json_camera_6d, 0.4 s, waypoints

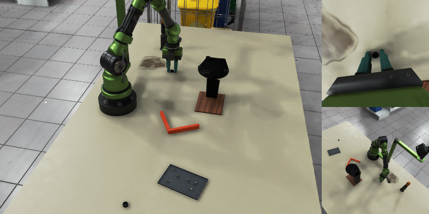R 59 -194 1702, 1 80 60, 98 12 -17, 27. Camera 898, -1 -79 -61
{"arm": {"position": [0.059, -0.194, 1.702], "rotation": [0.205, -0.593, 0.779, 0.979, 0.118, -0.168], "gripper": 0.027}}

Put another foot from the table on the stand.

{"arm": {"position": [0.059, -0.194, 1.702], "rotation": [0.203, -0.595, 0.778, 0.979, 0.117, -0.167], "gripper": 0.021}}
